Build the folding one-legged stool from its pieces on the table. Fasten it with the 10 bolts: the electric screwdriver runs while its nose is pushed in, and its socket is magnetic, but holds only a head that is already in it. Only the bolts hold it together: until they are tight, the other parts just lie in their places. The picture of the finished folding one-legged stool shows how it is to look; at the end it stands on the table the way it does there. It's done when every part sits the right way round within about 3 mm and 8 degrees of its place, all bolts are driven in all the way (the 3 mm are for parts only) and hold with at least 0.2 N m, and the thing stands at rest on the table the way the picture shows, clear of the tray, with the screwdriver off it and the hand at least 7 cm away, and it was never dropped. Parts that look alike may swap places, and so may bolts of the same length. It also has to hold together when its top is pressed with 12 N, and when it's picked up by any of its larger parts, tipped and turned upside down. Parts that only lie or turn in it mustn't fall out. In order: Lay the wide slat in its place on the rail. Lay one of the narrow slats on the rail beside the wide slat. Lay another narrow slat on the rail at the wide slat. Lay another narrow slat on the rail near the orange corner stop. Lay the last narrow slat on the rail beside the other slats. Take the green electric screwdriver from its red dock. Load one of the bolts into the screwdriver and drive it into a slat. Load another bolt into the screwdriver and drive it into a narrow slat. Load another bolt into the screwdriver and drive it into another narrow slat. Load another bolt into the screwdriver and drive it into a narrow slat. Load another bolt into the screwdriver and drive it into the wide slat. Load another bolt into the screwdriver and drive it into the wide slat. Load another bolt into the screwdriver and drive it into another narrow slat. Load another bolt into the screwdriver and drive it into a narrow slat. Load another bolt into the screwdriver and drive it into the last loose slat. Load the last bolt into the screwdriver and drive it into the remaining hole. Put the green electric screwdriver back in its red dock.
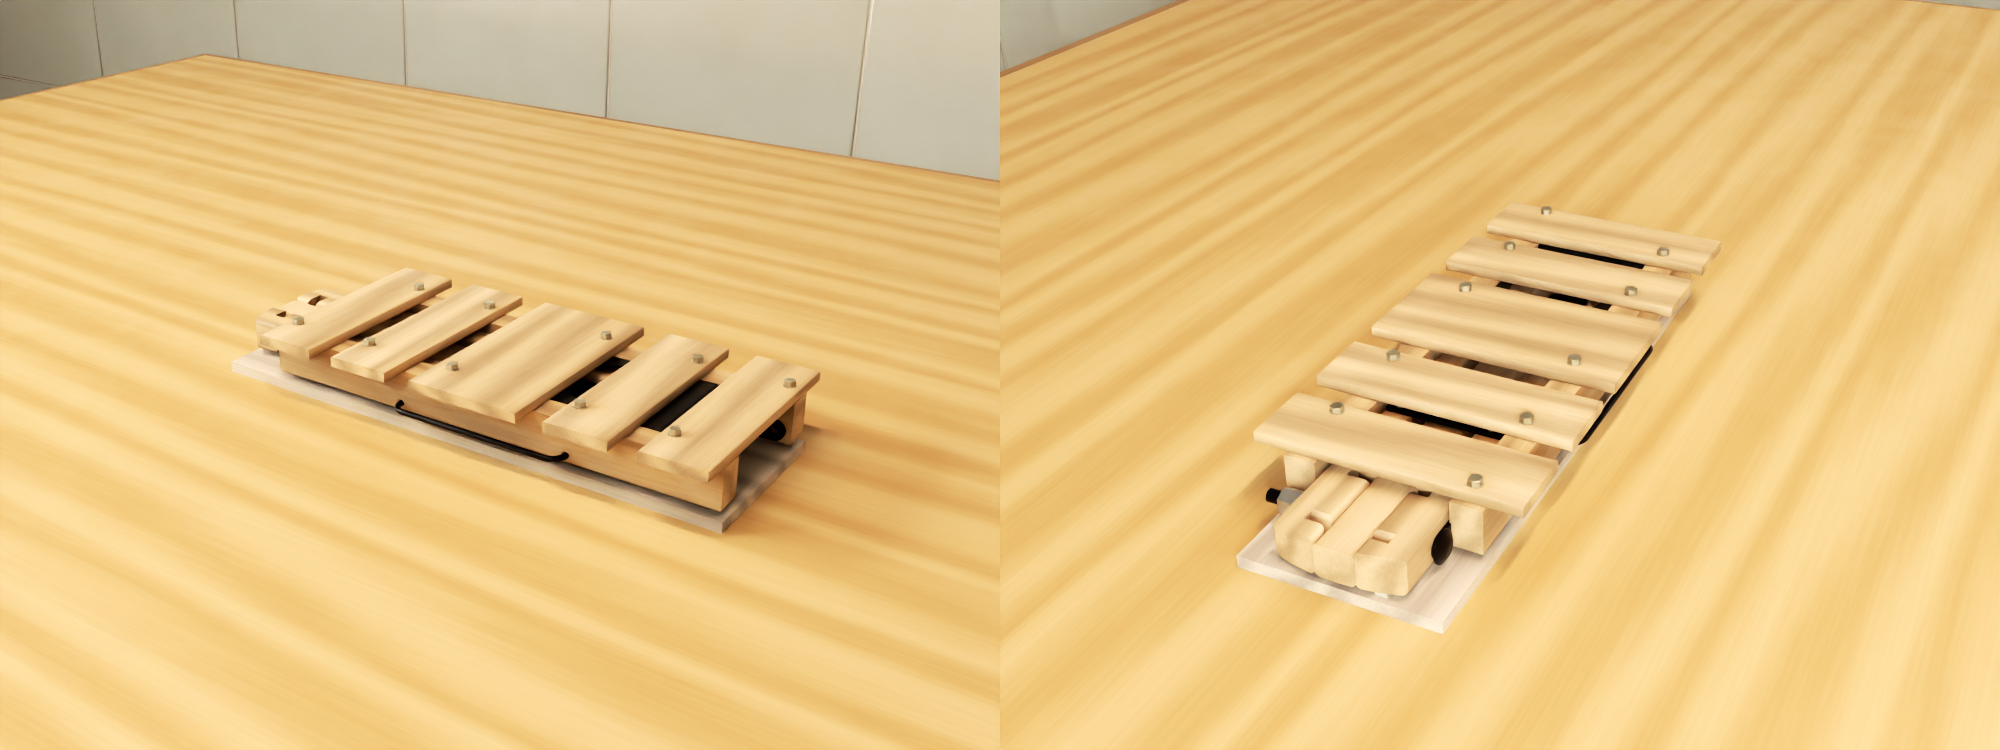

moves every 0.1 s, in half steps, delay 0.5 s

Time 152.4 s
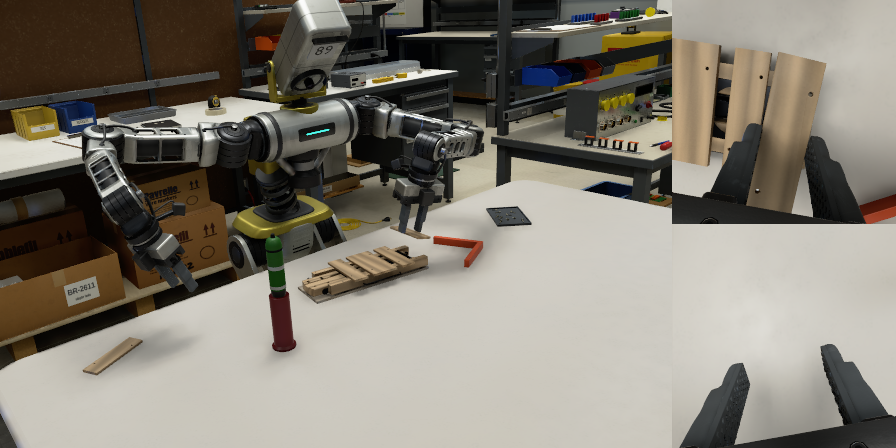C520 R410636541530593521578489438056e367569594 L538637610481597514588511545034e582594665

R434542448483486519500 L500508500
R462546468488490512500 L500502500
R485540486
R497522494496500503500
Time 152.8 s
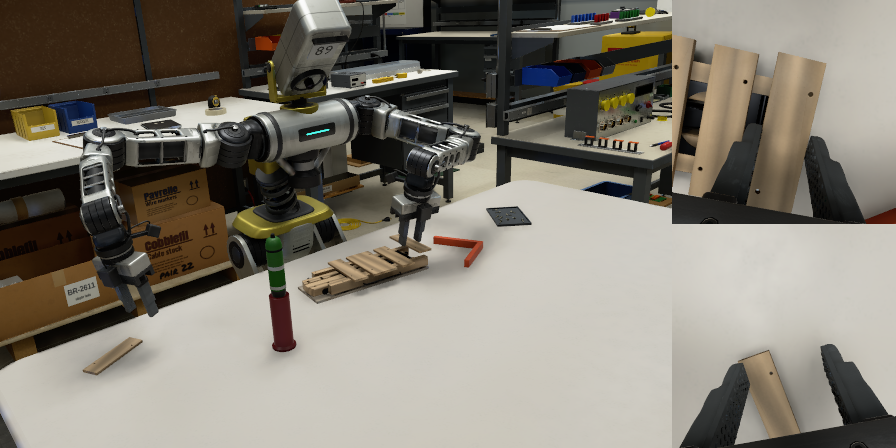C520 R389643526508599507588497453056e369570590 L538645610487596523587500549034e580596661

hold
hold
R502500500
hold
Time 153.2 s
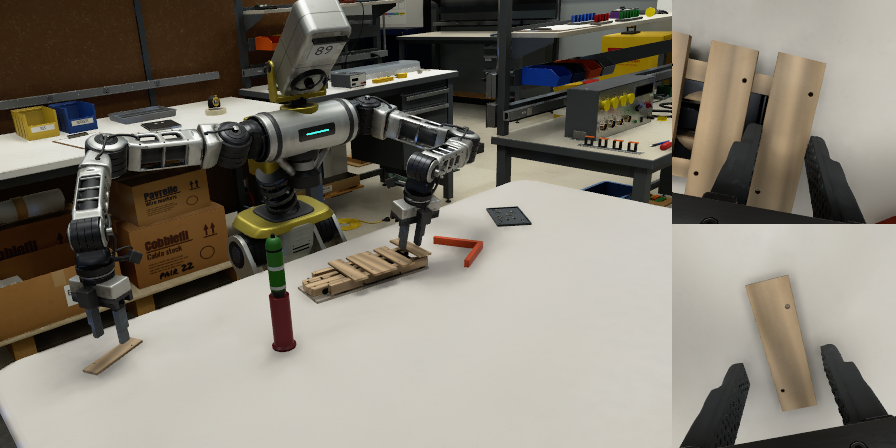C520 R382650520500600501591500459056e371572587 L538646610487596523587500549034e580597661

hold
hold
hold
hold
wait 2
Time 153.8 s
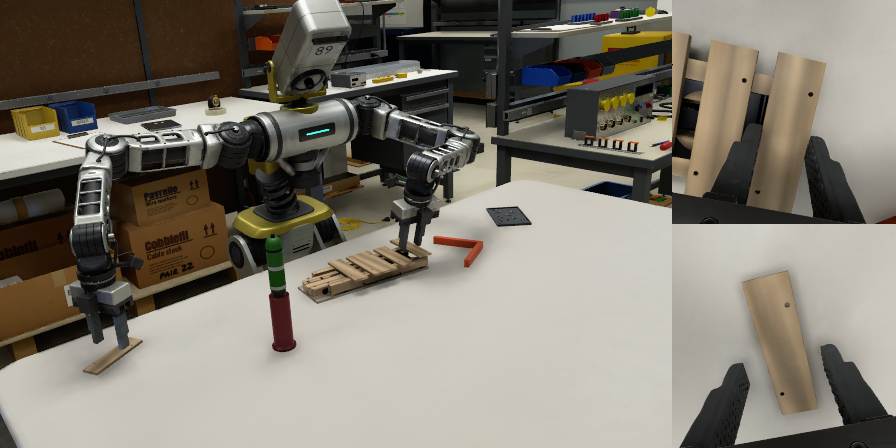C520 R382651520499600500591500458056e371573587 L538646610487596523587500549034e580597661

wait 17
R500508500 L500502500
R500520498498498500500 L500506500
R502526498 L502510500500498500500
R502524500 L502510500
R502520500
R500516500 L500506500
R500510500
R500504500500500500460 L500504500
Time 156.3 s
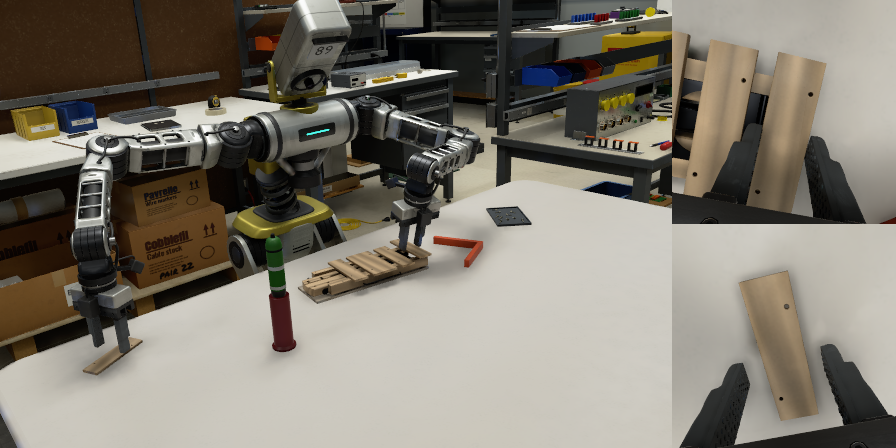C520 R382655519499600499591500459056e371573586 L539647610487596523587500549034e580597662

R500500500500500500460 L500504500
R498500500500500500460 L500506500
R500500500500500500490
R500500500500500500490 L502506500
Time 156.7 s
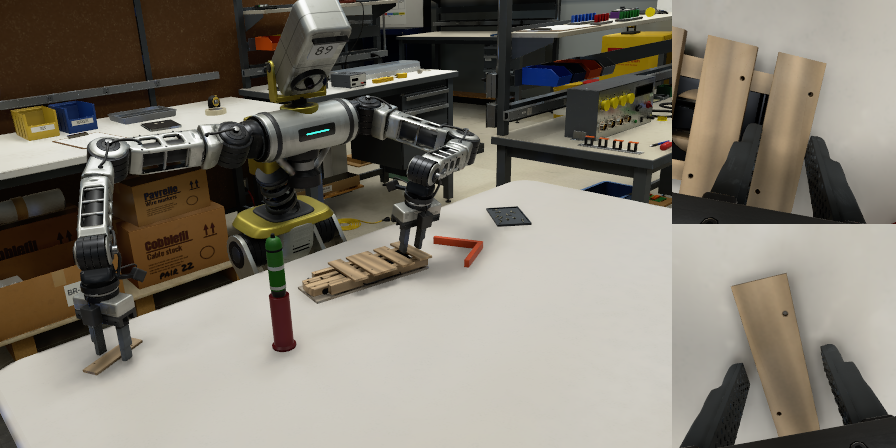C520 R382658519499600499591500459056e372574585 L539648610487596523587500549034e580598662

R500500500500500500490
hold
hold
hold
